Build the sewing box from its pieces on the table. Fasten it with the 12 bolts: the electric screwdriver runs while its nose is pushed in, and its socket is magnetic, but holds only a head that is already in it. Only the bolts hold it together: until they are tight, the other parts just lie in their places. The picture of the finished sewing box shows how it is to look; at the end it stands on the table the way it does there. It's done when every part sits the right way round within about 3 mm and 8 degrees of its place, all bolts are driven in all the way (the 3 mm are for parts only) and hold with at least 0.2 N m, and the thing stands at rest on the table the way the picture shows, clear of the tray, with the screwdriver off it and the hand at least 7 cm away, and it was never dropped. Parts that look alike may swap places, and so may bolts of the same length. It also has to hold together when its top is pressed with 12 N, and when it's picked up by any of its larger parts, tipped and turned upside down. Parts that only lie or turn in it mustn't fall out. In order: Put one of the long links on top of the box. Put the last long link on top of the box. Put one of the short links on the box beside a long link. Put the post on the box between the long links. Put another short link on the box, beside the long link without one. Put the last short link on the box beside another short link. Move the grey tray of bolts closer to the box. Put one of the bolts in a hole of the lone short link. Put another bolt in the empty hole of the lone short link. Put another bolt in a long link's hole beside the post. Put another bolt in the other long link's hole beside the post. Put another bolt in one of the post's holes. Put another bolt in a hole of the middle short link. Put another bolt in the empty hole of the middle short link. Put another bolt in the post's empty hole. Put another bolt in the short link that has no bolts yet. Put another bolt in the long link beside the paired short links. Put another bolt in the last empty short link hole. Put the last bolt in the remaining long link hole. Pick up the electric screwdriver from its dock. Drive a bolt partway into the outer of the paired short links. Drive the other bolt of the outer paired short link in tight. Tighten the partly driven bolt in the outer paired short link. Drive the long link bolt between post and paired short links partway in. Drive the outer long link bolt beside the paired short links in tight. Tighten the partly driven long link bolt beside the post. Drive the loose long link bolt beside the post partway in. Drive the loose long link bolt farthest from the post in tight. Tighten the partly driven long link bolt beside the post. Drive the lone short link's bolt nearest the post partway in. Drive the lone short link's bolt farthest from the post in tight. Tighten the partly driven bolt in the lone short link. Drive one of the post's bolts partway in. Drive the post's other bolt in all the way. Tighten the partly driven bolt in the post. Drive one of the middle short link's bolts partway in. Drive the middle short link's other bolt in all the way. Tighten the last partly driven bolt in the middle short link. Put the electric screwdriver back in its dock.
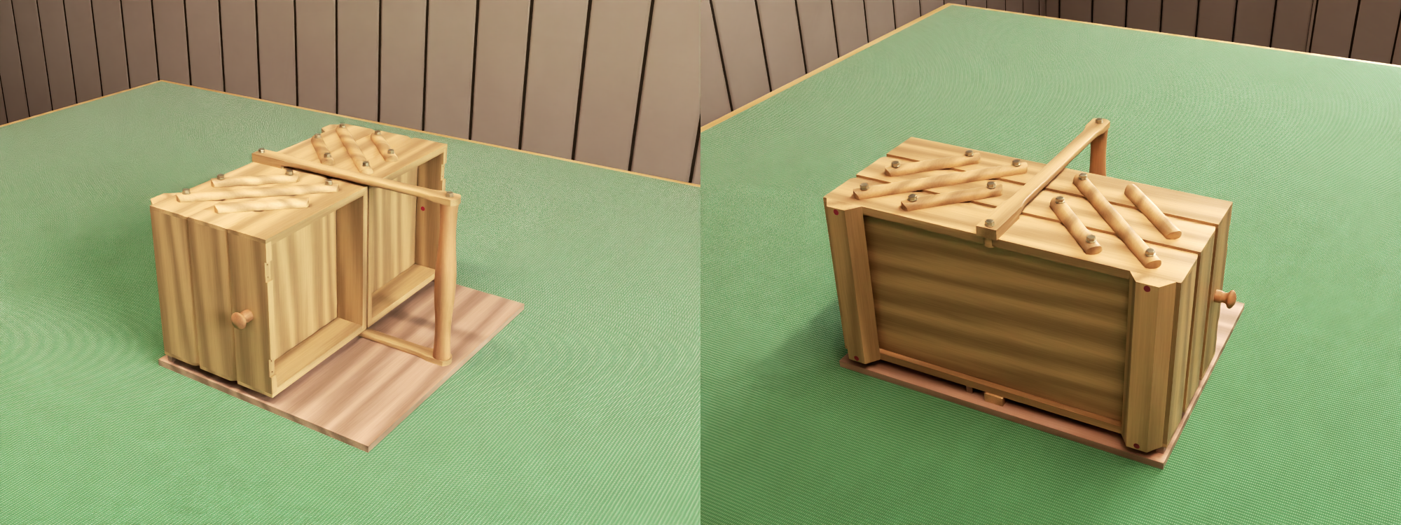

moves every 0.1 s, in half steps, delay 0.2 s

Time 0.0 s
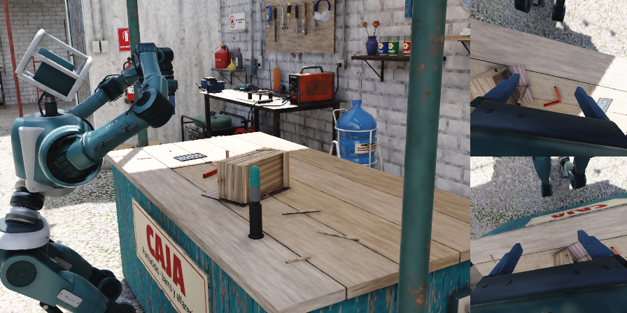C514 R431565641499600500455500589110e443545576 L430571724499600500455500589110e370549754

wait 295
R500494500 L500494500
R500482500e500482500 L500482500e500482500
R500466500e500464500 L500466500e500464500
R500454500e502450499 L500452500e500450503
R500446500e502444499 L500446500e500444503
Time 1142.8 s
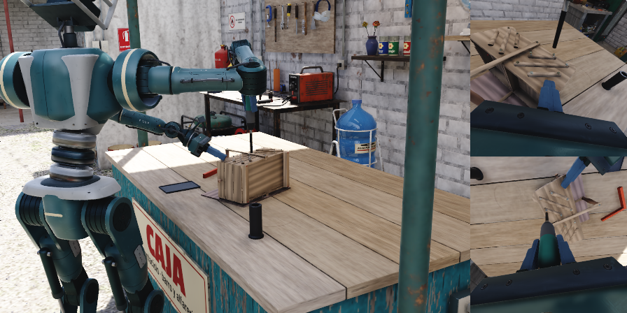C514 R513565683513599509443500582032e510530606 L486609687587546482479500402000e367561704

hold
hold
hold
hold
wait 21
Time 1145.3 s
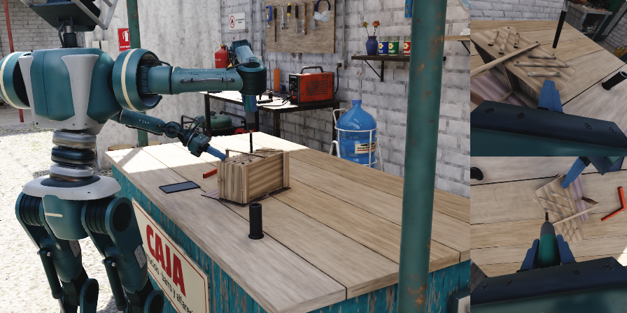C514 R513565683513599509443500582032e510530606 L486609687587546482479500402000e367561704

hold
hold
hold
hold
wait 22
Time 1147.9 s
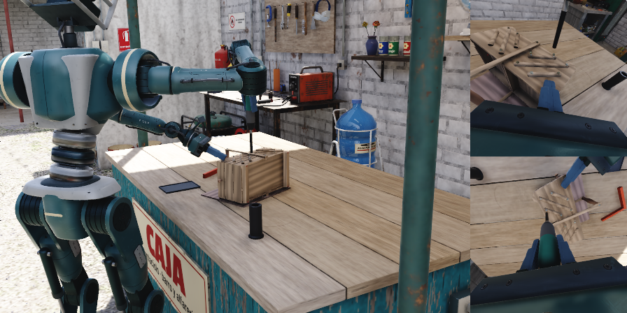C514 R513565683513599509443500582032e510530606 L486609687587546482479500402000e367561704

hold
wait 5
R499500493503500500500
R498506483508500501500
R496510474514500501500
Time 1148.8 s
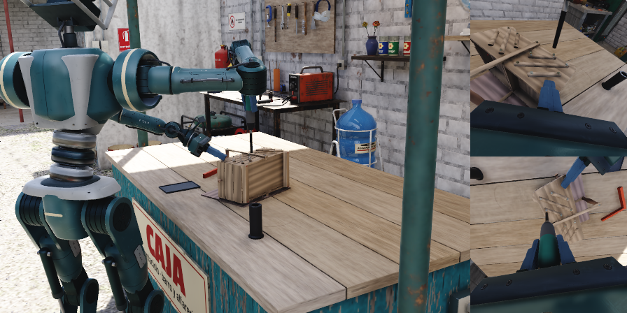C514 R513565683513599510443500582032e510530605 L486609687587546482479500402000e367561704

R495510470517500501500
R496508474514500501500
R498508483510500502500
R499506493506500500500
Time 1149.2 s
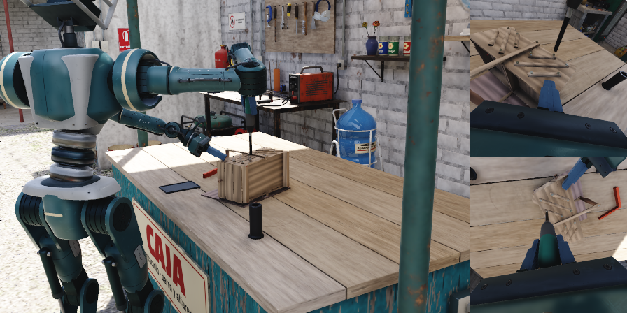C514 R512567677513597520443491582032e509529593 L486609687587546482479500402000e367561704

R500504497
R500502500
R500504500
hold
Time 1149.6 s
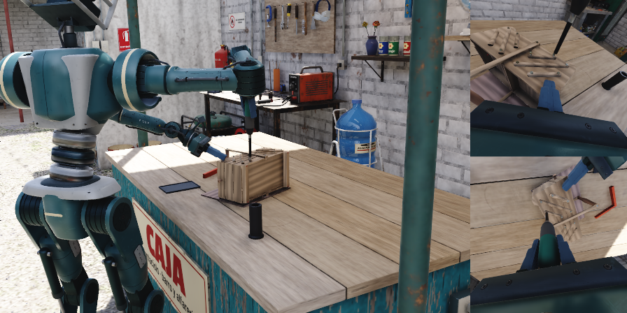C514 R512569676513597523443488581032e508529590 L486609687587546482479500402000e367561704

R500500503
hold
R501500504
R501500504
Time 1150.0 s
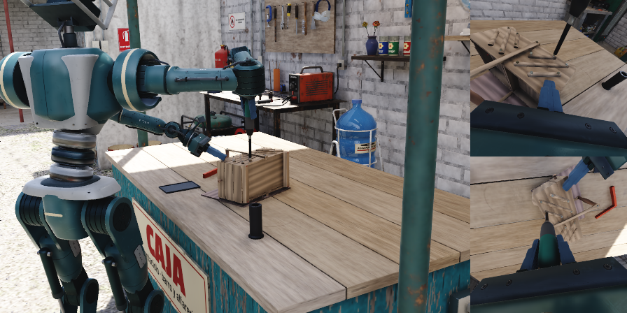C514 R512569676513596523443488581032e508529590 L486609687587546482479500402000e367561704

R500500506
R500500506
R499500508497500500500
R501500510494500500500
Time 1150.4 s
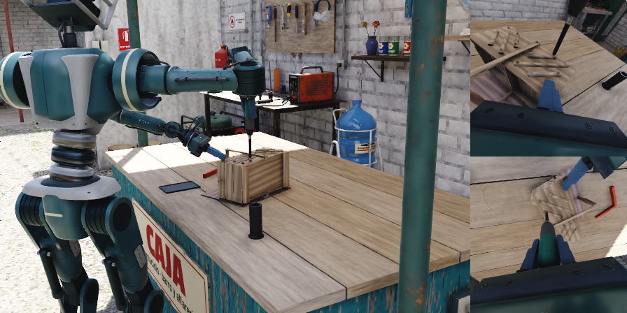C514 R512569677512597523443488581032e508529592 L486609687587546482479500402000e367561704

R501500513492500499500
R501500513492500499500
R501500513492500499500
R499502511492500499500
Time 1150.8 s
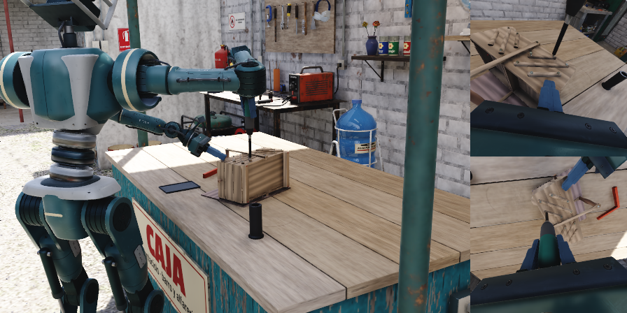C514 R512569679513598517443493582032e509530598 L486609687587546482479500402000e367561704

R501502510492500499500
R501502507494500500500
R501502504496500498500
R501502502497500500500
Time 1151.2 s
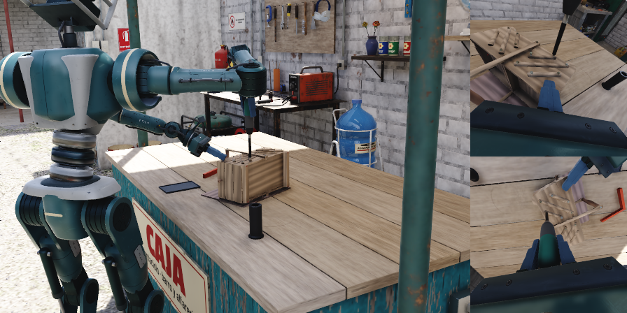C514 R512569681513599511443498582032e510531603 L486609687587546482479500402000e367561704

hold
hold
hold
hold
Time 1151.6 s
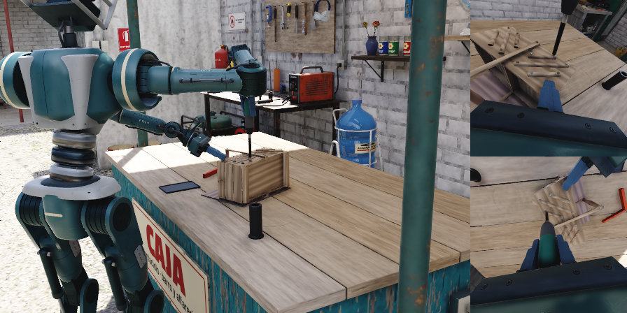C514 R512569682512599510443499582032e510531604 L486609687587546482479500402000e367561704

hold
hold
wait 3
R500502500499502498500
R501502502499514498500
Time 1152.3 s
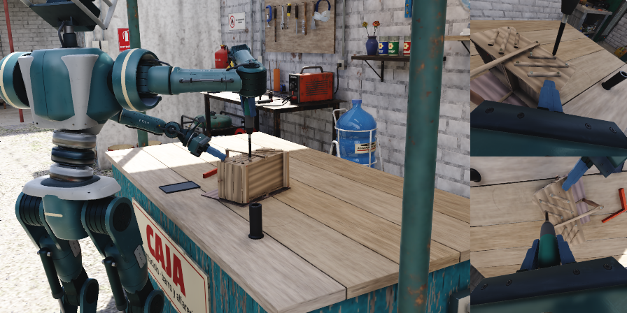C514 R512569682513599510443499582032e510531604 L486609687587546482479500402000e367561704

R503502503499526498500e501494513
R503502503500534500500
R501500502500538500500
R500500500500540500500
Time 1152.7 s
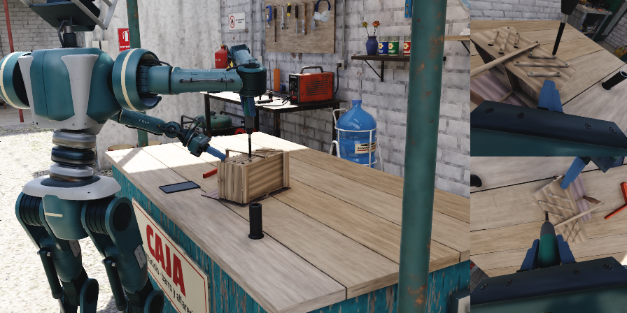C514 R512569682514599508454500589032e510530605 L486609687587546482479500402000e367560703

R503500500500542500500
R502500499500540500500
R500500500502536499500
R500500500502524499500
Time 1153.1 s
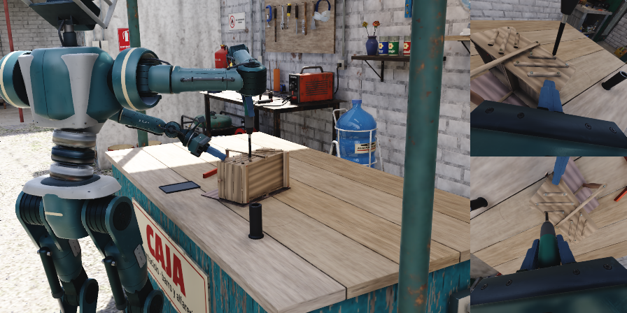C514 R512569681515599503482500598032e510531608 L486609687587546482479500402000e367560703

R500498500500506500500
R501496502500484500500
R500496503502468499500
R498498501502462499500
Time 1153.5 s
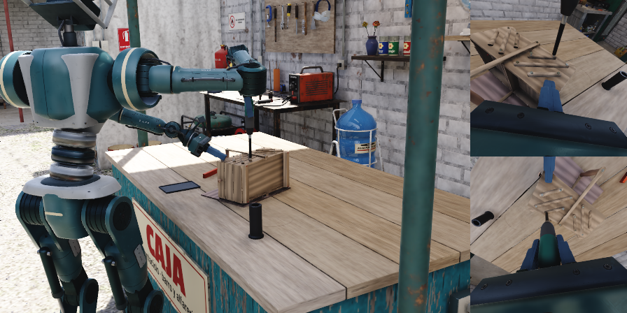C514 R511569681516599501493500600032e510531609 L486609687587546482479500402000e367560703

R498498501502460499500
R500500500501460502500
R500500500501460502500
R500500500502464499500
